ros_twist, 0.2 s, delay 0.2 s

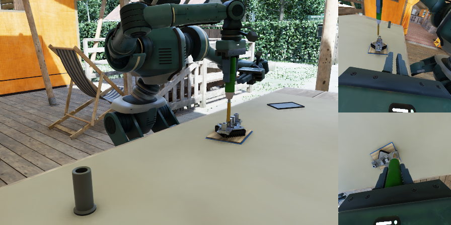R 479 -129 221, 0 1 -100, 0 -100 -1, 32. L 344 191 156, 4 -98 -18, -100 -4 0, 11. Base. Camera 1005 -1003 379, -65 71 -26, 74 67 -1

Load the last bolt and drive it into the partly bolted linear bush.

right_twist: {linear: {x: 0.006, y: 0.001, z: -0.023}, angular: {x: 0.00, y: 0.00, z: 0.00}}
right_gripper: {position: 0.000}
left_twist: {linear: {x: 0.000, y: 0.000, z: 0.000}, angular: {x: 0.00, y: 0.00, z: 0.00}}
left_gripper: {position: 0.011}
cmd_vel: {linear: {x: 0.000, y: 0.000}, angular: {z: 0.00}}
